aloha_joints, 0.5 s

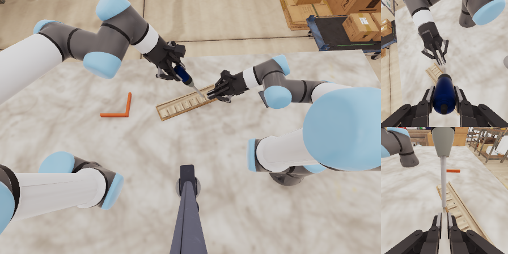R joints -7 -11 148 127 36 79, 361 -125 141, 0 82 -58, 100 0 0, 10. L joints 24 -12 117 119 61 -86, 361 13 296, -1 -53 -85, -92 33 -20, 36. Camera -100 -3 841, 41 -2 -91, -6 -100 0
[0.417, -0.205, 2.040, 2.077, 1.068, -1.494, 0.42, -0.119, -0.192, 2.578, 2.224, 0.626, 1.374, 0.12]

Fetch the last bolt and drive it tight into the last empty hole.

[0.390, -0.232, 2.032, 1.979, 1.145, -1.543, 0.31, -0.388, -0.381, 2.579, 1.927, 0.791, 1.322, 0.12]
